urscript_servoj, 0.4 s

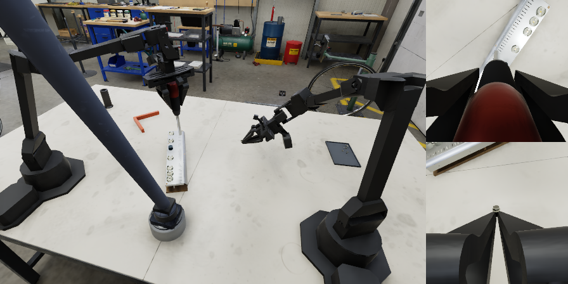R joints 27 12 115 57 59 81, 337 -166 91, -21 70 -68, 98 11 -19, 2. L joints 63 18 61 2 98 114, 264 64 250, 0 -7 -100, -77 63 -4, 35. Camera -310 -211 571, 77 20 -60, 26 -97 1
servoj([0.4668, 0.2022, 2.0137, 0.9973, 1.0365, 1.4133]) # right
rq_move(248) # right
servoj([1.0910, 0.3072, 1.0699, 0.0295, 1.7035, 1.9816]) # left
rq_move(121) # left

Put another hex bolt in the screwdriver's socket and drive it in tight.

servoj([0.6394, 0.3041, 1.9270, 1.2437, 1.0203, 1.2148]) # right
rq_move(255) # right
rq_move(164) # left
